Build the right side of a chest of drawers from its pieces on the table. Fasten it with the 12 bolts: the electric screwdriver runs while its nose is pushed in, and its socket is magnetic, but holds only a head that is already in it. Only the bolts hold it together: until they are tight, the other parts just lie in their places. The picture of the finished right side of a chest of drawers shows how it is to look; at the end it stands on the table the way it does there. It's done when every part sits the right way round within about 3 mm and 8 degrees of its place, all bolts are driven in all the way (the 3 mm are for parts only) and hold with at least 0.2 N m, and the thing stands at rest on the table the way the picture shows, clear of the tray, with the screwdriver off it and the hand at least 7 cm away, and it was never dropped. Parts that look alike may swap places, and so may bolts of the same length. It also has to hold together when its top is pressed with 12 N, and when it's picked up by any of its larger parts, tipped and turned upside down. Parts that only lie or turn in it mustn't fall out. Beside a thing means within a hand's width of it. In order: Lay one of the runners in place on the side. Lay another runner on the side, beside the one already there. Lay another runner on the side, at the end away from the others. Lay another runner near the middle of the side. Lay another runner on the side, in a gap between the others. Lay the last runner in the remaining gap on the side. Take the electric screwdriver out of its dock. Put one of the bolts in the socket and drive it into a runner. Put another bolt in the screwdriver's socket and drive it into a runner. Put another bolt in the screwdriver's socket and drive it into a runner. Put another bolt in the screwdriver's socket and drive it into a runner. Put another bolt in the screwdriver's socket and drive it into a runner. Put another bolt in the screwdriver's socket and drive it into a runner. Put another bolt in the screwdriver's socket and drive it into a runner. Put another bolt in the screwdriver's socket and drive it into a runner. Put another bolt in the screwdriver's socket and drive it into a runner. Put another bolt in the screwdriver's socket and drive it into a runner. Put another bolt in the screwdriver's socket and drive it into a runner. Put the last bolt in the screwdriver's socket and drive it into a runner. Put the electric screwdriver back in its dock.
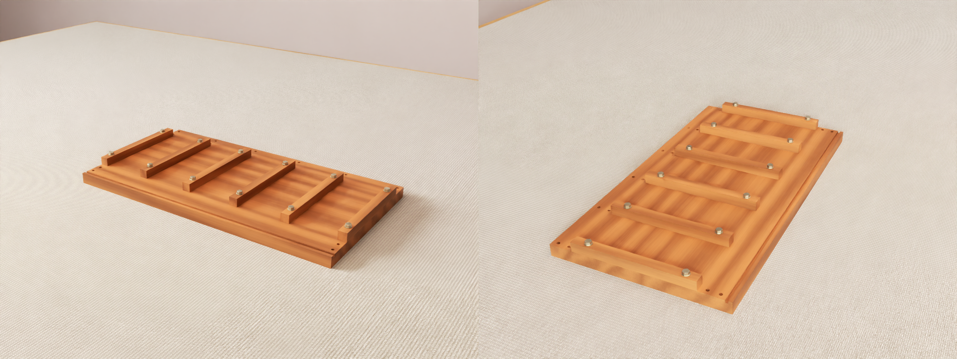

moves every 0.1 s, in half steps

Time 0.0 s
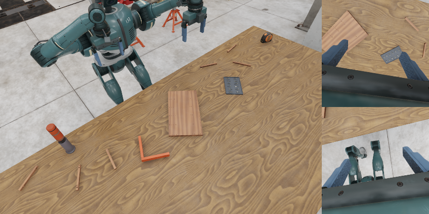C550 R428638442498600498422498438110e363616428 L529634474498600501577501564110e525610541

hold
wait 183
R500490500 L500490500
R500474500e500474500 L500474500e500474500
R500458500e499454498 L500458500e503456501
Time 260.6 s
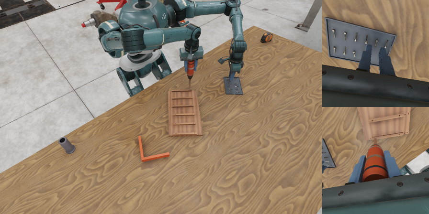C550 R525671454498600500400498494037e465595412 L590707473498600499506501600017e592630545

hold
hold
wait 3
R500500500
hold
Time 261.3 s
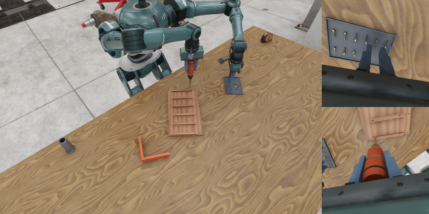C550 R525670454498600500400498494037e466595412 L590707473498600499506501600017e592630545

R500500500
R500500500
R500502500
hold
R500498500
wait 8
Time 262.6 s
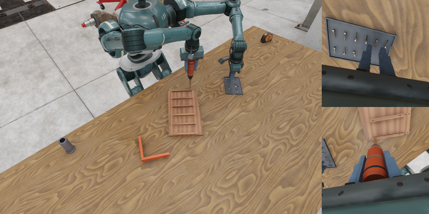C550 R525670454498600500400498494037e466595412 L590707473498600499506501600017e592630545

hold
R500496500
hold
hold
R500496500
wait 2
R498500501
hold
R500502500
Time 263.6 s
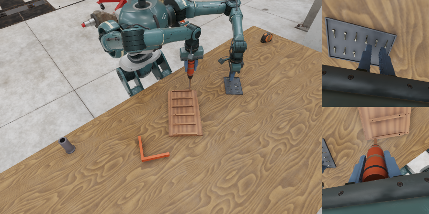C550 R525670454498600500400498494037e466595412 L590707473498600499506501600017e592630545

R500502500
R500502500
R498502501
R500502500
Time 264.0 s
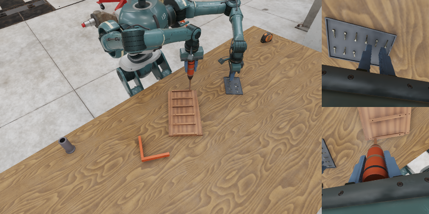C550 R525671454498600500400498494037e466596412 L590707473498600499506501600017e592630545

R500502500
R499502498
R499502498
R500502500
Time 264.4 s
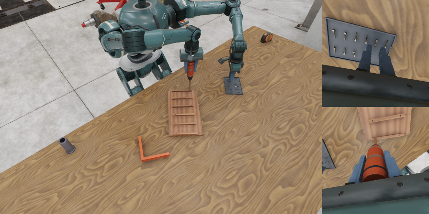C550 R525672454498600500400498494037e466596411 L590707473498600499506501600017e592630545

R500502500
hold
R498500501
R498500501
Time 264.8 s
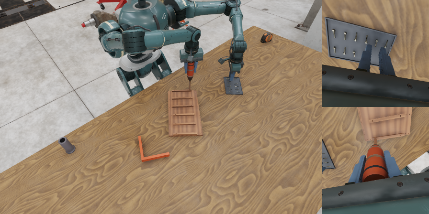C550 R525673454499600500400499494037e466596411 L590707473498600499506501600017e592630545

R500502500
R500504500
R500498500
hold
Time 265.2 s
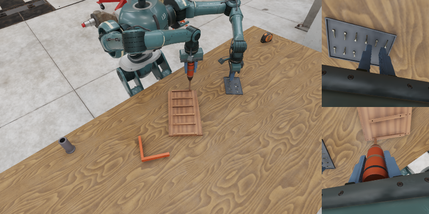C550 R525673454498600500400498494037e466596411 L590707473498600499506501600017e592630545

hold
hold
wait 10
R501498502
R501500502
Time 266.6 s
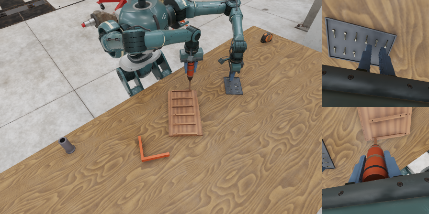C550 R525673454498600500400498494037e466596411 L590707473498600499506501600017e592630545

hold
R500502500
hold
hold
R500504500
R500498500
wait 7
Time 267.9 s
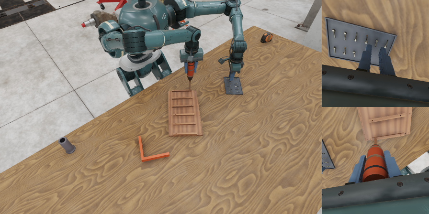C550 R525673454498600500400498494037e466597411 L590707473498600499506501600017e592630545

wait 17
R500500500
R500502500
R498504501
R500508500
R500508500
R500508500
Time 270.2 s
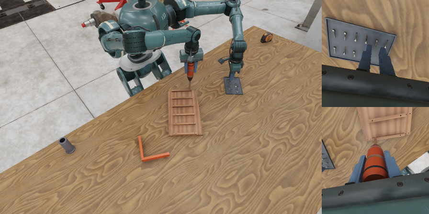C550 R525673454498600500400498494037e466597411 L590707473498600499506501600017e592630545

R500508500
R500508500
R500508500
R500508500
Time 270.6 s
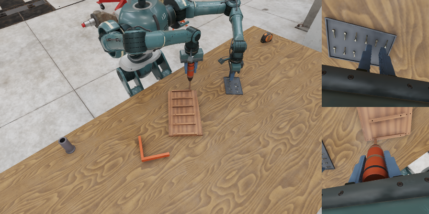C550 R525674454498600500400498494037e467597411 L590707473498600499506501600017e592630545

R500508500
R500508500
R500510500
hold
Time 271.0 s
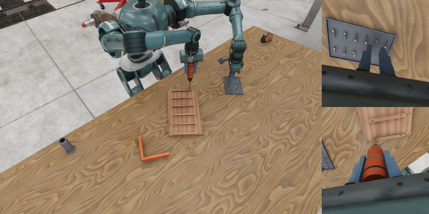C550 R525674454498600500400498494037e467597411 L590707473498600499506501600017e592630545

hold
hold
hold
hold
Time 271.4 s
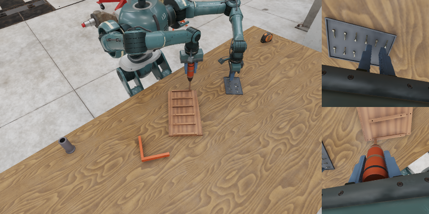C550 R525674454498600500400498494037e467597411 L590707473498600499506501600017e592630545

R498508501
hold
hold
R500508500
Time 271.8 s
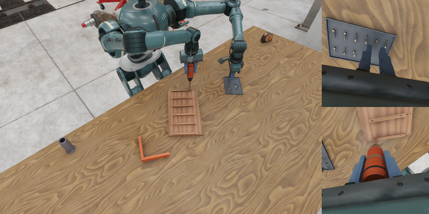C550 R525674454499600500400498494037e467597411 L590707473498600499506501600017e592630545

R498510501
hold
hold
R500508500
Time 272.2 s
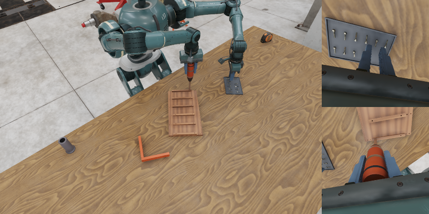C550 R525675454499600500400499494037e467597411 L590707473498600499506501600017e592630545

hold
hold
R500510500 L500502500500500500493
L500506500
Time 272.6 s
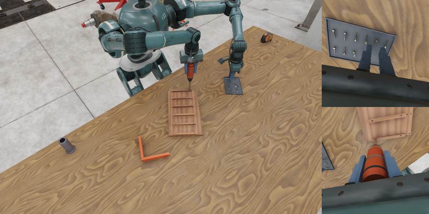C550 R525675454498600500400498494037e467598411 L590707473498600499506501600013e592630545

L500510500
L499516498
L499520498
L502520499
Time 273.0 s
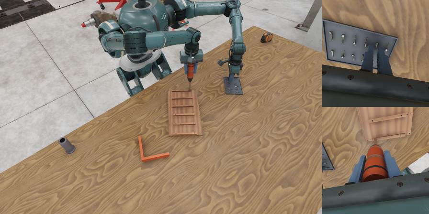C550 R525675454498600500400498494037e467598411 L589710473498600499506501600010e592631544

R500508500 L503516501
L501514502
R500510500 L500512500
L500508500
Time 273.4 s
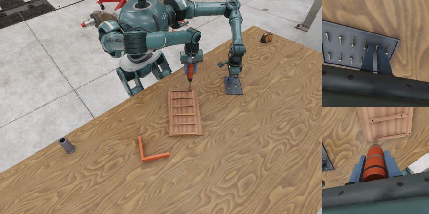C550 R525675454498600500400498494037e467598411 L590713473498600499506501600010e592632544

L500504500
hold
L500504500500500500490
hold
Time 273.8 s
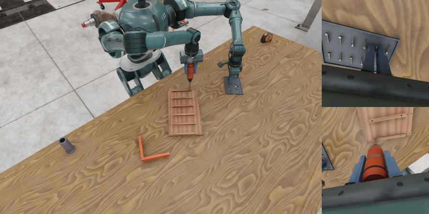C550 R525675454498600500400498494037e467598411 L590713473498600499506501600003e592632544

hold
hold
hold
hold
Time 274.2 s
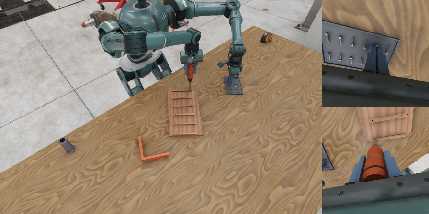C550 R525675454498600500400498494037e467598411 L590713473498600499506501600002e592632544

hold
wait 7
R500506500
R499502498502500499500
R496500498504500495500
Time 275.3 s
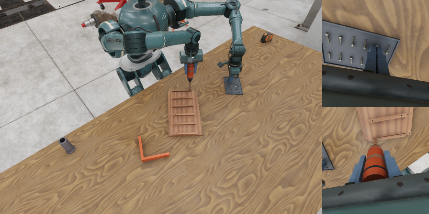C550 R525675454499600500400499494037e467598411 L590713473498600499506501600002e592632544

R490500495506500491500
R485500490512500486500
R479500485517500482500
R474502481520500479500
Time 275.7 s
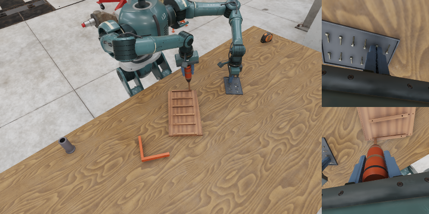C550 R521675451511599509401511494037e458599405 L590713473498600499506501600002e592633544

R473504479520500476500 L500500500
R475506478519500477500 L500494500
R476504480518500480500 L497480499
R480502482515500482500 L495462499498498504500
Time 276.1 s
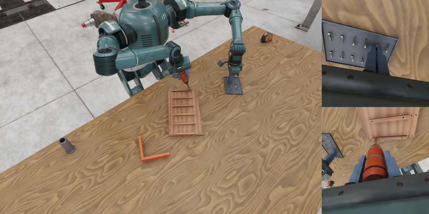C550 R516676447527594523404528497037e440606396 L589710473498600499506501600002e592632544

R483490487509500488500 L486456492495492510500
R488474491506500494500 L473458483489484516500
R499456491503500498500e478484502 L460468473485476525500
R511440484502500499500 L447476462482470532500
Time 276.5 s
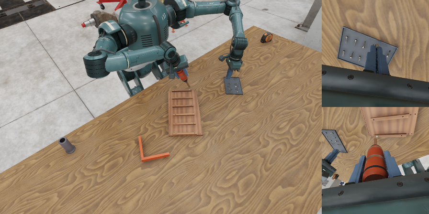C550 R514669445531591526405533498037e431607394 L582702468484598488491510599002e592630547

R527432474501500497500 L440482455481468537500
R542430465502500496500 L436484452481468542500
R552434459502500496500 L437486454482468544500e499510503
R555436455502500496500 L436484457485470544500
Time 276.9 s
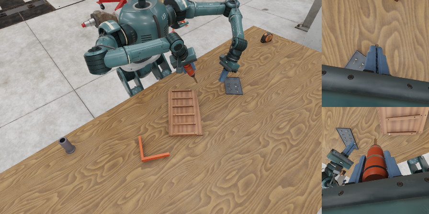C550 R524655437533590528406534499037e433604395 L568698458461587469463516592002e591633548

R553448461502500496500 L435480458488470545500
R548470471502500496500 L436476457489472547500
R538492486 L443478460490476546500
R525508499e519500505 L449482466493480542500
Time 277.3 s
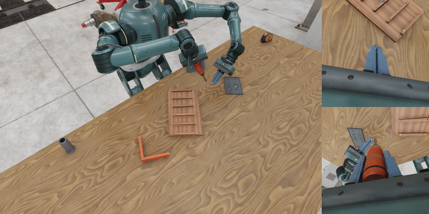C550 R533650432534589529407536499037e440604396 L554693449442567454442506581002e591637547

R515514505 L458486474495484534500
R508512505 L473490483496490524500
R504506502 L486496492498494513500
R501502502
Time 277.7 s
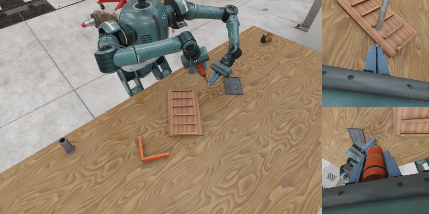C550 R535652433534589529407536499037e442604397 L549692445436557448436498577002e591641547

L499500498
R500498500502500499500
hold
hold
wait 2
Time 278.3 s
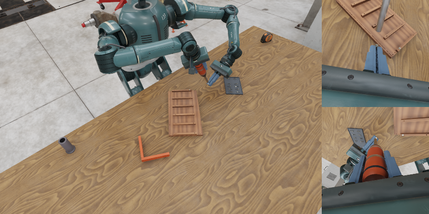C550 R535652433535589529407536499037e442605397 L549692445436557448436499577002e591641546

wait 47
L500498500498500501500
L499496498
L498490497
L496484493
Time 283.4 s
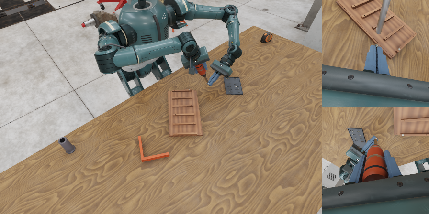C550 R535652433535589529407536499037e442605397 L549690445436556448436499577002e591641546

L494482490
L493482488
L492484491
L494484494
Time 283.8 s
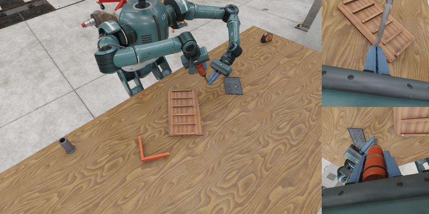C550 R535652433535589529407536499037e442605397 L547687442436556448436499577002e591640544

L496488498
L497492499
L499496498
L499496498
hold
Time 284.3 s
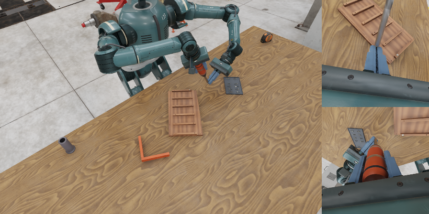C550 R535652432535589529407537499037e442605397 L547685442436557448436499577002e591639544

L498496501
hold
hold
R500502500
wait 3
